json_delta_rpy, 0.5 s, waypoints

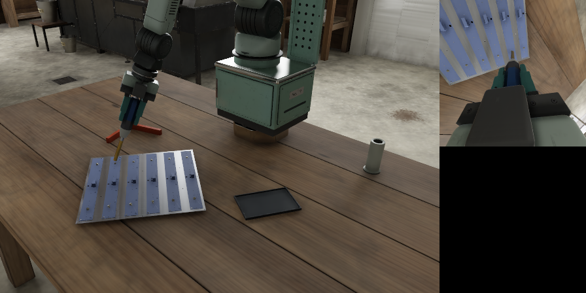R 435 -132 149, 36 -17 -92, 74 -55 39, 31. Camera 975 748 609, -63 -61 -48, -70 72 0

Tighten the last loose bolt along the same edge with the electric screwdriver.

{"arm": {"position": {"x": 59.4, "y": 0.8, "z": 6.8}, "rotation": {"roll": -6.8, "pitch": 13.6, "yaw": -3.1}, "grip": 0.00}}
